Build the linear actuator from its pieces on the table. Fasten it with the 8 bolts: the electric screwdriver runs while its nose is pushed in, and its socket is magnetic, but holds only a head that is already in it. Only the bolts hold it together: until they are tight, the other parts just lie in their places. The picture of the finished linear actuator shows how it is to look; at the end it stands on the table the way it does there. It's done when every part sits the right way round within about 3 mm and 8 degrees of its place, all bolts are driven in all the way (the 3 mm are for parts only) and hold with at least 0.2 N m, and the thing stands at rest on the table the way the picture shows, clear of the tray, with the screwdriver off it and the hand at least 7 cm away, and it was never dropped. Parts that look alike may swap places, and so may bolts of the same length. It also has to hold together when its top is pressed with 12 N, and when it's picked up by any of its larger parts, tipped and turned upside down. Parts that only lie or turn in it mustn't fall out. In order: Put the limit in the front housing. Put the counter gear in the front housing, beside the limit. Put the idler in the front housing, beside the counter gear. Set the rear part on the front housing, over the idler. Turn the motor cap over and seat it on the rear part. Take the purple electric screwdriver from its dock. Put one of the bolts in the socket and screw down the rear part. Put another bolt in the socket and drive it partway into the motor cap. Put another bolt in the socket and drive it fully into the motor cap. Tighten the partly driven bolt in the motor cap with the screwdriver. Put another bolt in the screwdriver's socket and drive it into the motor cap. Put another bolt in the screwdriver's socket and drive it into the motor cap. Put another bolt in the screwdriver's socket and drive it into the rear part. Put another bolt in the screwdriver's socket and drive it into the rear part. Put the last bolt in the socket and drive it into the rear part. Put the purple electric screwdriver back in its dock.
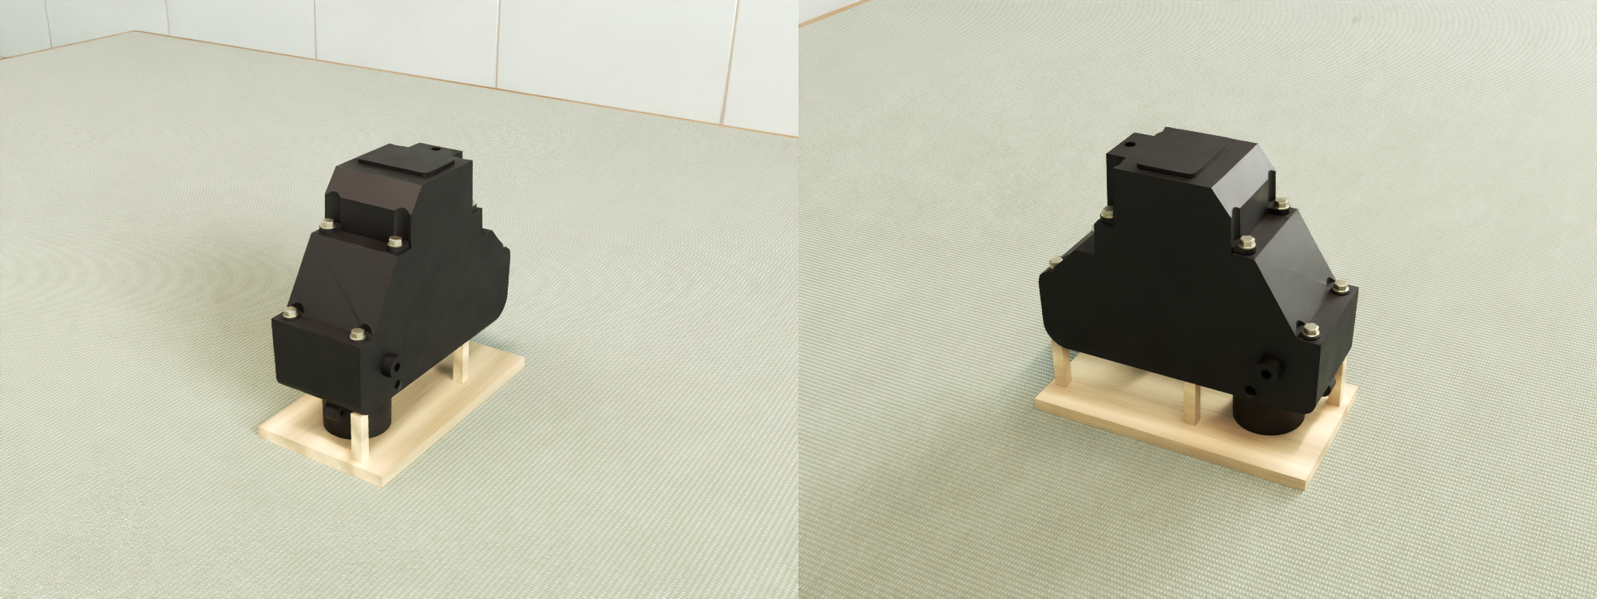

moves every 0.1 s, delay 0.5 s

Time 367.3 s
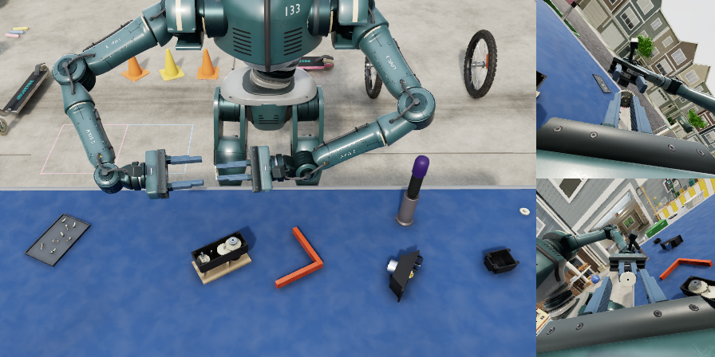C546 R460702454600502508506542410050e378673512 L465710456401496490495439579017e590679480

R502504503517500502500
R502504503516500502500
R502504502516501502500
R504503502515501502500
R506503502512500501500
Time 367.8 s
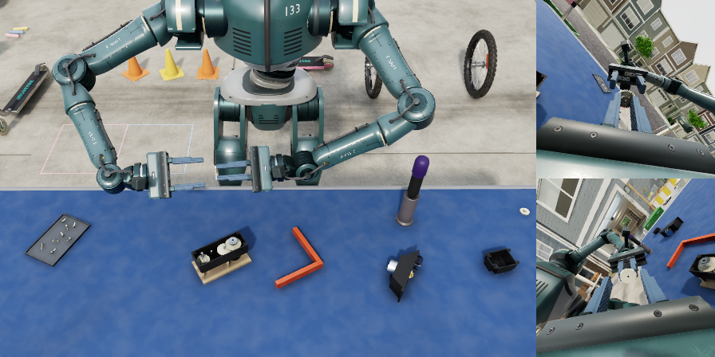C546 R461705454600503507503569427050e378673512 L465710456401496490495439579017e590679480

R509502502508500501500
R510502502
R510500502
R508500501500500500500
R505501500
